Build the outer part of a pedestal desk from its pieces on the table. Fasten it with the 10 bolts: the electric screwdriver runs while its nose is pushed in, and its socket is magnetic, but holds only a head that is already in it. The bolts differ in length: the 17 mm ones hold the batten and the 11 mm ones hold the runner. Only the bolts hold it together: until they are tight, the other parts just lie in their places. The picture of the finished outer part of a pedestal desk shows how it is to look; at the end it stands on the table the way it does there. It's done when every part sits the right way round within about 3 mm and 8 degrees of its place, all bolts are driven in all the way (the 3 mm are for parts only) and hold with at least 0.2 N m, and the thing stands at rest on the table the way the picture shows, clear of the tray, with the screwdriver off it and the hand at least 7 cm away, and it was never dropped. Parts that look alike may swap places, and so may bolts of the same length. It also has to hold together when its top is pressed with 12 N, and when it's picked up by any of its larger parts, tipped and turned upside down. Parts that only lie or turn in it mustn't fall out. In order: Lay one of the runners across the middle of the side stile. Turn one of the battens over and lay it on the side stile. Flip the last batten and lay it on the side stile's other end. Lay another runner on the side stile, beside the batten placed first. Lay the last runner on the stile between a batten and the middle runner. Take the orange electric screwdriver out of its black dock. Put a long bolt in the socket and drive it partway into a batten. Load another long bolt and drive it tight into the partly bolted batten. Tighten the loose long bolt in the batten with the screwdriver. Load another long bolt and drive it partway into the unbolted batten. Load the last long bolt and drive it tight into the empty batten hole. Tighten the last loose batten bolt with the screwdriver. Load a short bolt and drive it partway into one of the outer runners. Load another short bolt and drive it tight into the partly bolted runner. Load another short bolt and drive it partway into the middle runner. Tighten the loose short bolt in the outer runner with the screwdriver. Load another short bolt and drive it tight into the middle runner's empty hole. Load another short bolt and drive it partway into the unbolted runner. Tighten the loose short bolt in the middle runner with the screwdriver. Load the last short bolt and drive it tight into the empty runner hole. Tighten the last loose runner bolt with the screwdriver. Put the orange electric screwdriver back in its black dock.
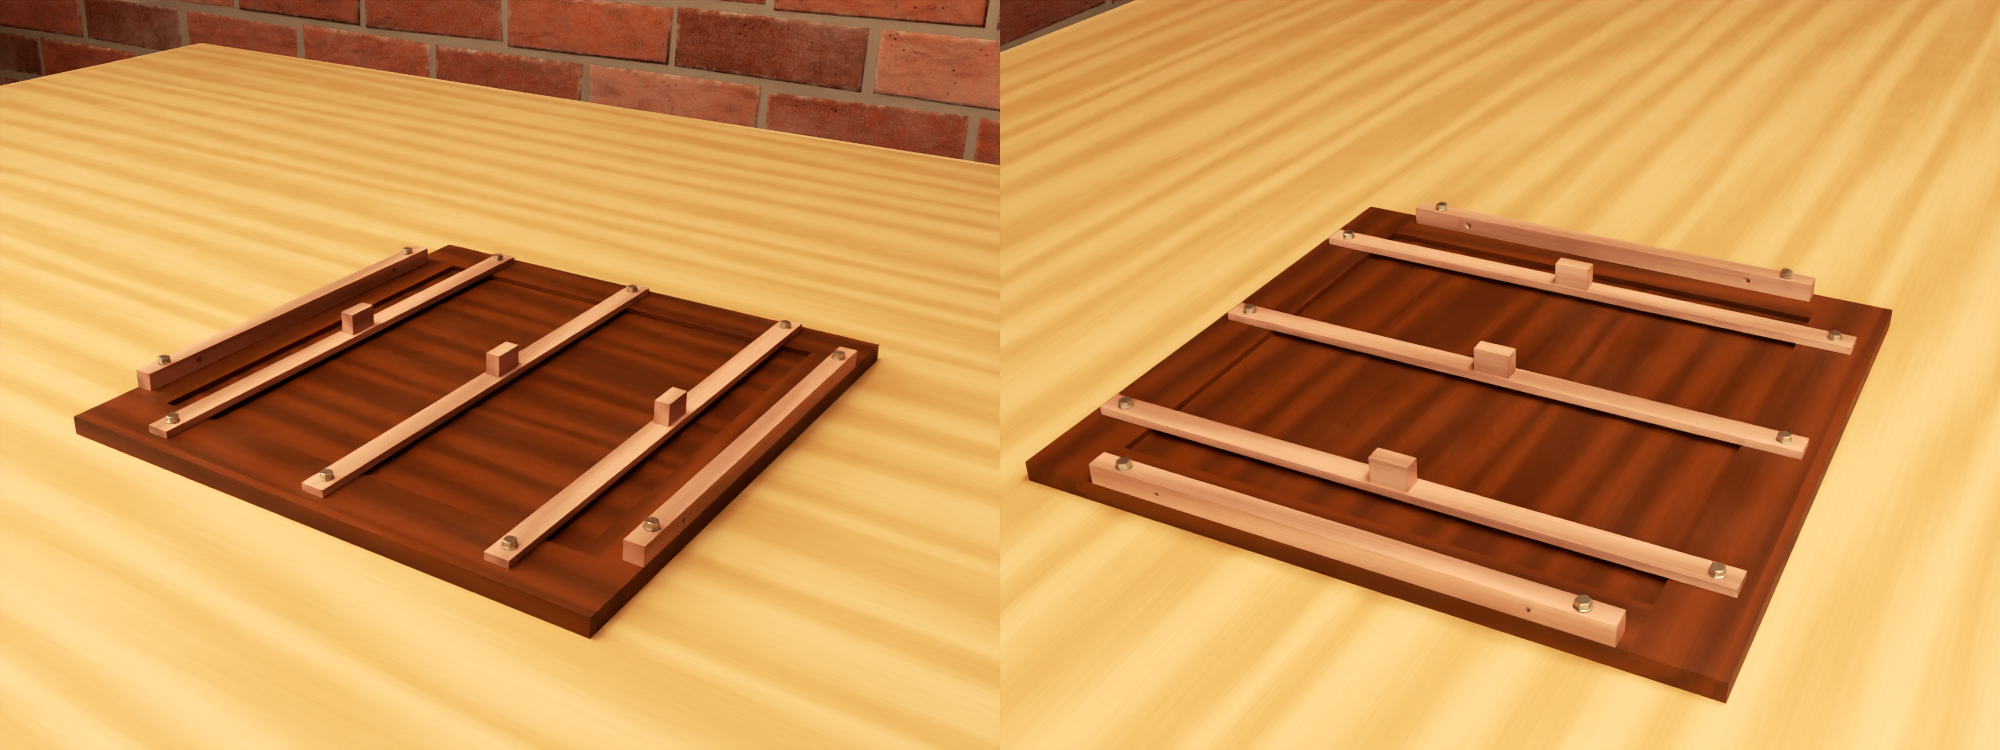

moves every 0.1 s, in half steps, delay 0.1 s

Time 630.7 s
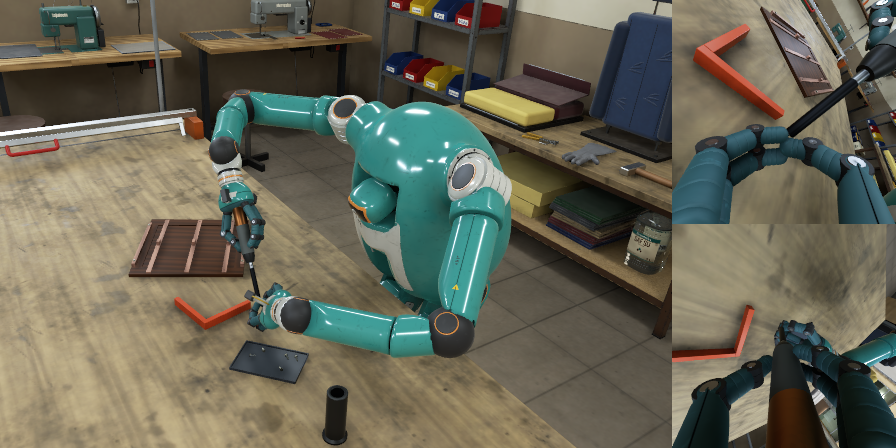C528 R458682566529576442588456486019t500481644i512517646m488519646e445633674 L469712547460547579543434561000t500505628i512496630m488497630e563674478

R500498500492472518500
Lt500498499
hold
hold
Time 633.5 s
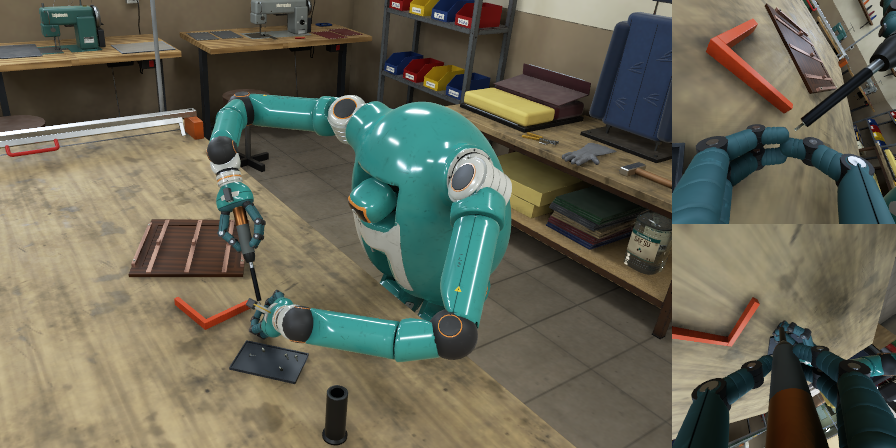C528 R458682566530576443593463498019t500481644i512517646m488519646e445634674 L470715544460547579543434561000t500505629i512496630m488496631e564676478

hold
hold
hold
hold
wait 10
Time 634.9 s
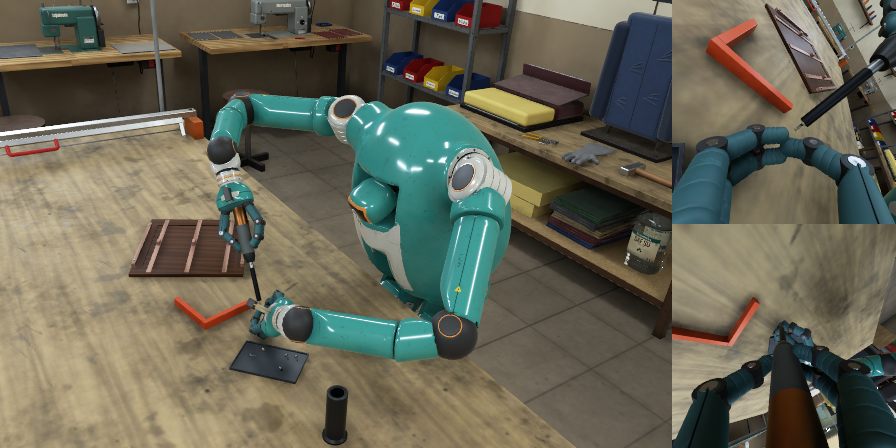C528 R458682566530576443593463498019t500481644i512517646m488519646e445634674 L470715544460547579543434561000t500505629i512496630m488496631e564676478

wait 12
Rm500476489
hold
hold
hold
hold
hold
hold
hold
hold
hold
R498496507502504500500 L500490498498498499500
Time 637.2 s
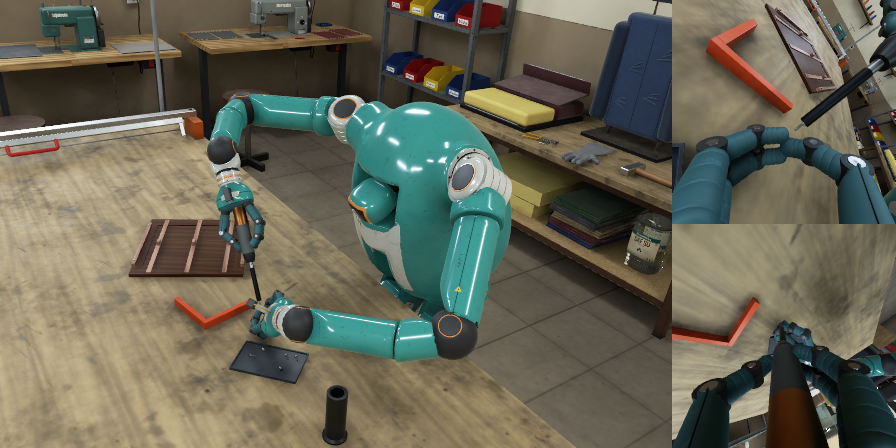C528 R458682566530576443593463498019t500481644i512517646m488519646e445634674 L470715544460547579543434561000t500505629i512496630m488496631e564676478

R491490515504512501500 L501476496498492499500
R481482532514528505500 L504450493495484497500
R473478548526548506500 L508424490494476493500
R464480561536568503500 L507404486492470492500
